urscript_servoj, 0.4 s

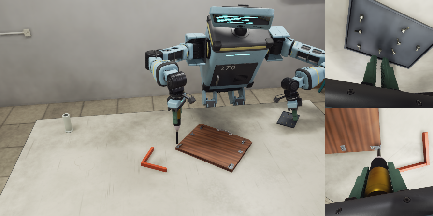R joints 129 55 -96 77 95 -93 -38, 580 -424 187, 1 1 -100, 86 -50 0, 35. L joints 109 53 -101 128 -119 93 -41, 415 273 31, 14 27 -95, -88 48 1, 10. Torso joints 371. Base. Camera 1791 -573 995, -85 6 -52, 8 100 -3
servoj([2.2562, 0.9671, -1.6696, 1.3415, 1.6586, -1.6233, -0.6687]) # right
rq_move(174) # right
servoj([1.9105, 0.9334, -1.7622, 2.2340, -2.0691, 1.6163, -0.7147]) # left
rq_move(232) # left
set_torso([0.371])
set_base([0.000, 0.000, 0.0000])

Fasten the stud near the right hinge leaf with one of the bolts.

servoj([2.2436, 0.9700, -1.6694, 1.3441, 1.6539, -1.6135, -0.6686]) # right
rq_move(198) # right
servoj([1.8865, 0.9256, -1.7761, 2.2195, -2.1012, 1.5966, -0.7174]) # left
set_base([0.000, 0.000, -0.0001])
